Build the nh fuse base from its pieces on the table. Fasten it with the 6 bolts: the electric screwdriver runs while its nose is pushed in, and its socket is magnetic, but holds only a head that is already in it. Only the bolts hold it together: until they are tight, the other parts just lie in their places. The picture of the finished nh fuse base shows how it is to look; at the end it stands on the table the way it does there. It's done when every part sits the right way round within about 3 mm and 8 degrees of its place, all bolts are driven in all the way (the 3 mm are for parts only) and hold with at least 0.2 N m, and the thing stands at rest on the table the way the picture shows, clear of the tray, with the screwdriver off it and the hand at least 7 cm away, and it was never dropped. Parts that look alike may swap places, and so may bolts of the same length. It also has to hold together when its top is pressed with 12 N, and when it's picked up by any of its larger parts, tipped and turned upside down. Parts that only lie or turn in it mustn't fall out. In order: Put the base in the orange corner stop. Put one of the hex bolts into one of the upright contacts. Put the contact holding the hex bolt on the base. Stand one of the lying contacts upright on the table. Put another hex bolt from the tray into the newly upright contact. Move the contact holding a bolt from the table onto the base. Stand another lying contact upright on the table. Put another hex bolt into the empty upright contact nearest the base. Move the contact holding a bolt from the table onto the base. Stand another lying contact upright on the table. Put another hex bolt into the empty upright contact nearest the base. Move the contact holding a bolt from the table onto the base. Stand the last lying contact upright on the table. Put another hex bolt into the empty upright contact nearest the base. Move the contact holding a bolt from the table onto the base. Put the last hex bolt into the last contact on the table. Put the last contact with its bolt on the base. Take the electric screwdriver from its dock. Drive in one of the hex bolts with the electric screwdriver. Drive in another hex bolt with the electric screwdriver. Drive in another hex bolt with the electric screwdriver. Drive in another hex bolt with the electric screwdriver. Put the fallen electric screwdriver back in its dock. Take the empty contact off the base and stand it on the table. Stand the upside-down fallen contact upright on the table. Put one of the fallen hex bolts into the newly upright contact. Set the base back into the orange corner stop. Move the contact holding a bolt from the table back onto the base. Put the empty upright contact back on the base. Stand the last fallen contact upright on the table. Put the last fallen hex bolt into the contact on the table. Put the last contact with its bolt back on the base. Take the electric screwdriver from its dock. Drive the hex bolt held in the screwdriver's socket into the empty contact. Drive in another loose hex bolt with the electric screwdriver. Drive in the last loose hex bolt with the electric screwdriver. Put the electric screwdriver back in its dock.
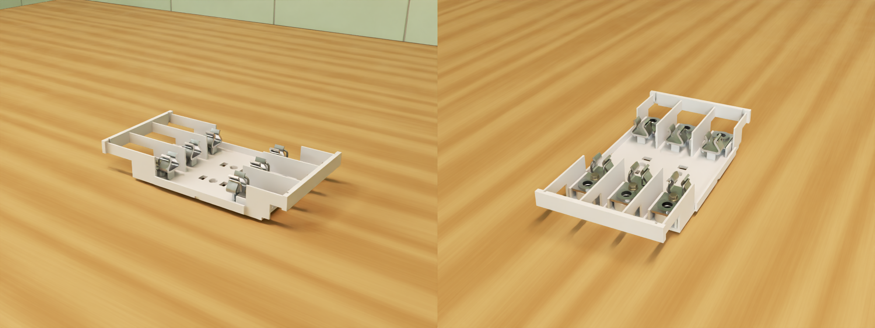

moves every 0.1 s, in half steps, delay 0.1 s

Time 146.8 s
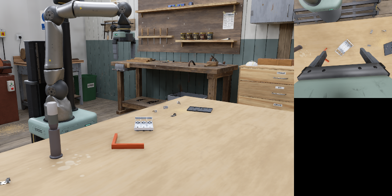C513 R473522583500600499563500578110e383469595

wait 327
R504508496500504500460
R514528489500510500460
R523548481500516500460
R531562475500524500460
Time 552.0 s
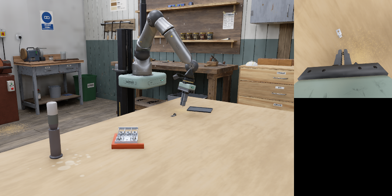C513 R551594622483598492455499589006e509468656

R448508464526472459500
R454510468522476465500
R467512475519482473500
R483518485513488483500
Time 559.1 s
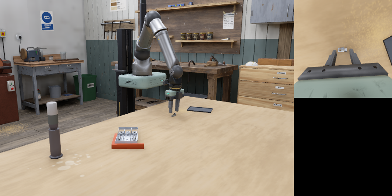C513 R539601614497600504575500567042e509469655

hold
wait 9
R500502500
R500512498
R498530498
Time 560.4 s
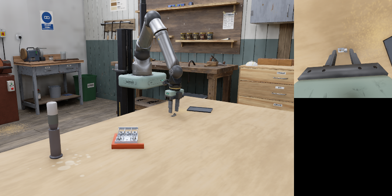C513 R539601614497600503574500567042e509469655

R498532498
R498518498
R500504500
hold
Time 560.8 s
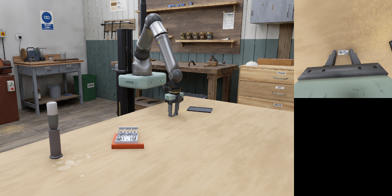C513 R538607614497600504574500567042e510473652

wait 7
R500502500
R500504500
R502504500500500500497
R502502500
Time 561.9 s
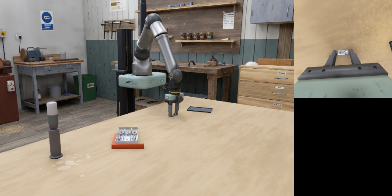C513 R538607614497600504574500567042e510473652

hold
R500502500500500500497
hold
R500502500500500500497
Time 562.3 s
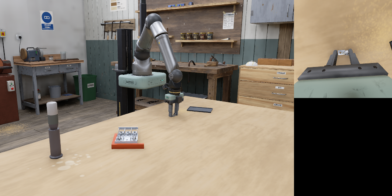C513 R539607614497600503575500567036e510473652

hold
R500502500500500500497
hold
hold
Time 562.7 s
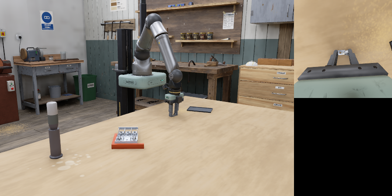C513 R539607614497600503574500567034e510473652

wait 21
R500494500
R500476500
R500456500
R498440502
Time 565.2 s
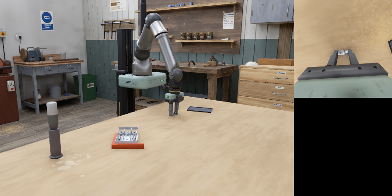C513 R539605614497600503575500567034e510472653

R498436502
R496442504
R498462504
R498484500
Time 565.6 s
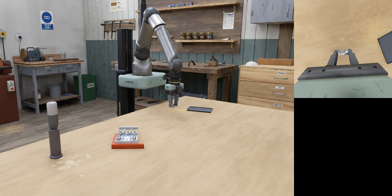C513 R538591614497600503575500567034e507463659

hold
R500500500
hold
hold
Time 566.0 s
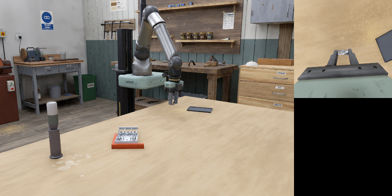C513 R538589615497600503575500567034e506462660

B500499500
B500494500
B499484500
B499473500
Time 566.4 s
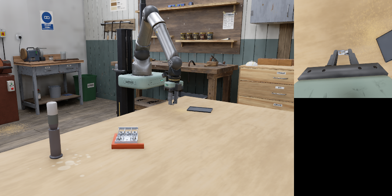C513 R537589613497600503574500567034e506462659

B500463500
B499454501
B498447501
B498442501
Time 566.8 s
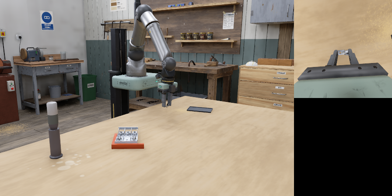C513 R526589600497600503574500567034e496462647

B499438501
B499436500
B498435500
B498436501
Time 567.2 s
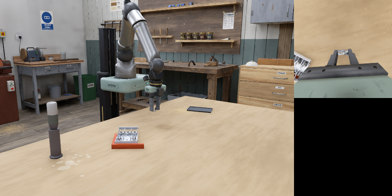C513 R508589578497600503574500567034e479462626

B498440501
B498445501
B499451500
B499459500
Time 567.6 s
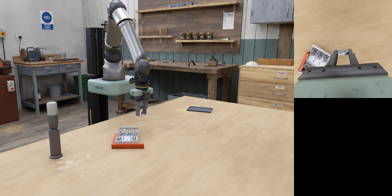C513 R492589558497600503574500567034e462462605

B499469500
B499479501
B499489500
hold
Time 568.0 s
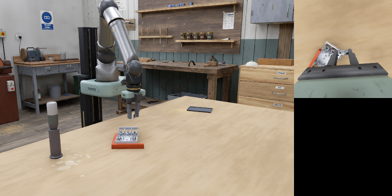C513 R484589548497600503574500567034e452462594

hold
R500500500
hold
hold
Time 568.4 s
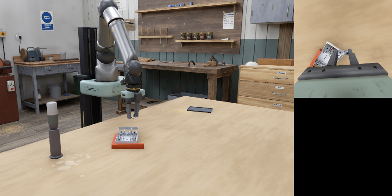C513 R484589548497600503574500567034e452462593

hold
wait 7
R497500484500490500500
R494502464500476500500
R489506444500462500500
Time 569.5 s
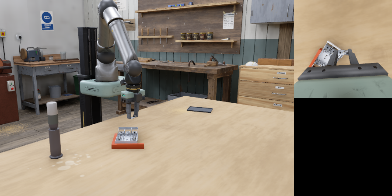C513 R484589546497600503572500570034e451462592

R487506431500450500500
R486506423500446500500
R490506418500444500500
R492506416498444500500
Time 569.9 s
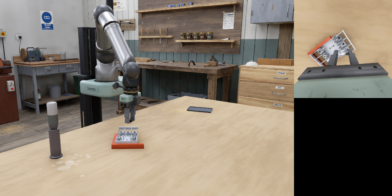C513 R481590532496600502543500590034e447471585

R490506418498446500500
R493512434500456500500
R496522456500468500500
R497526476498482500500
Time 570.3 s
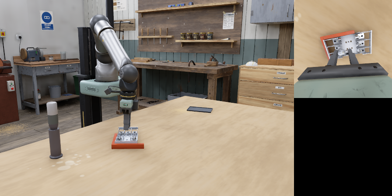C513 R479592515496600501505499600034e443483578

R500522490
R500516498
R498510500
R498506502
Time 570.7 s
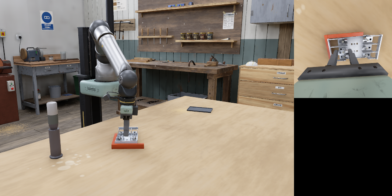C513 R479597511495600500497500600034e444488576

R500504500
hold
hold
hold
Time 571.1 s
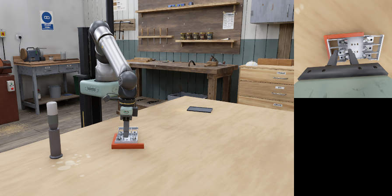C513 R479598511495600500497500600034e444489576

hold
hold
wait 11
R500504500
R502514500498500500500
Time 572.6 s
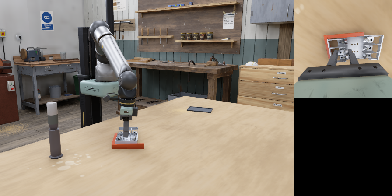C513 R479598511495600500497500600034e444489576

R502524500496500500500
R500520500
R500508500
hold
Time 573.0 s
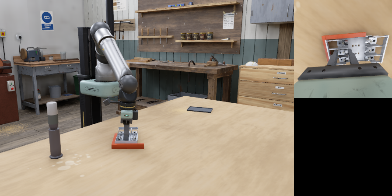C513 R479602511495600498497502600034e444490575

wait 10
R500500502
hold
R502500500
R502500500
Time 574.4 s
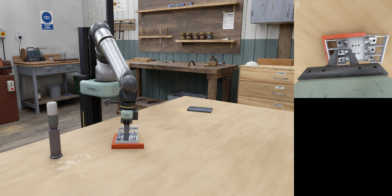C513 R479602512495600498497502600034e445490575

hold
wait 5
B500500499
hold
hold
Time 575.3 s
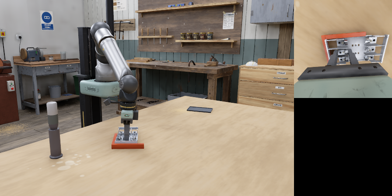C513 R479602512495600498497502600034e445490575

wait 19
R500504500
R500510500
R500512500
hold
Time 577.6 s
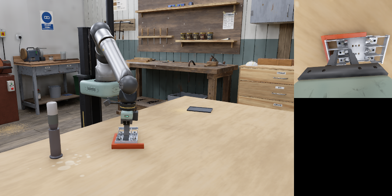C513 R479603512495600498497502600034e445491575

hold
hold
hold
hold
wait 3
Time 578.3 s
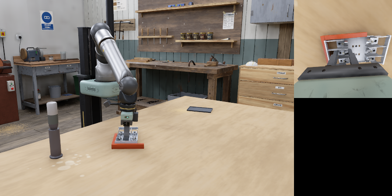C513 R479604512495600498497502600034e445491575

hold
hold
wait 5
R500500500500500500505
hold
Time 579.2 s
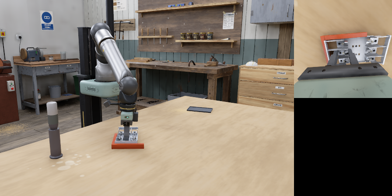C513 R479604512495600498497502600035e445491575

hold
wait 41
R500492500
R500468500
R500444506500500500519
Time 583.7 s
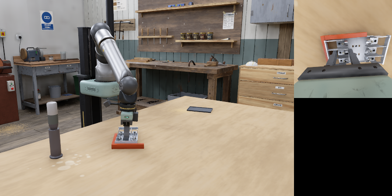C513 R479603512495600498497502600039e445491575

R499422516500502500500
R493414530502504498500
R488418547502508498500
R485424559502508498500
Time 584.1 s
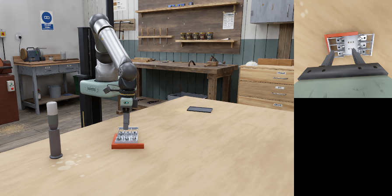C513 R478587515496600498499502600058e442478580

R485426563502508498500
R485426565502510498500
R487426565502510498500
R489426563502508498500
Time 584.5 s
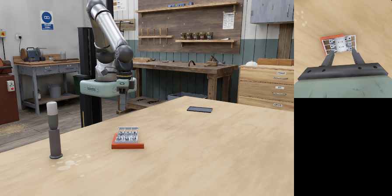C513 R475568531498600499507501600058e437456596

R489426557502508498500e477444561
R490432550504508498500
R490444543502506498500
R491458532502504498500
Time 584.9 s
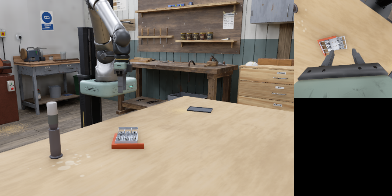C513 R472554542499600500512500599058e433447607

R493470522502504498500
R497482512
hold
hold
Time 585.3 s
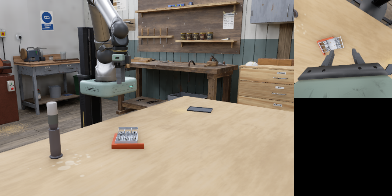C513 R471547547501600500515500599058e432442614

hold
hold
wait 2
B500495500
B500486500
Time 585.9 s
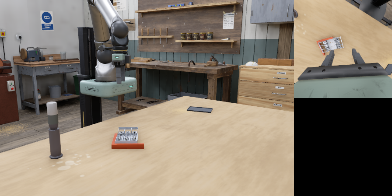C513 R471547547501600500515500599058e432442614

R498500498 B499475500
B499465500
B499457500
B498449500
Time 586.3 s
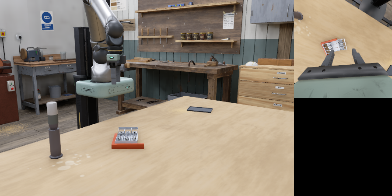C513 R465547539501600500515500599058e426442606

B499443500
B499439500
B498436500
B498435501
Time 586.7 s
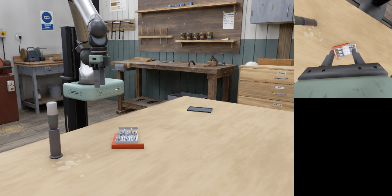C513 R449547520501600500515500599058e410442587

B498435501
B498438500
B498443500
B499449500
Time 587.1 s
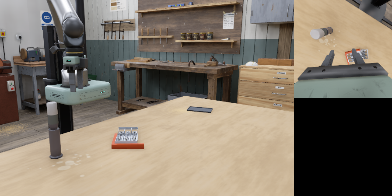C513 R428547495501600500515500599058e388442560

B499455500
B498464500
B499474500
B500484500
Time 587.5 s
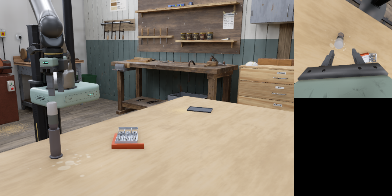C513 R417547481501600500515500599058e379442548

B500493500
hold
hold
hold
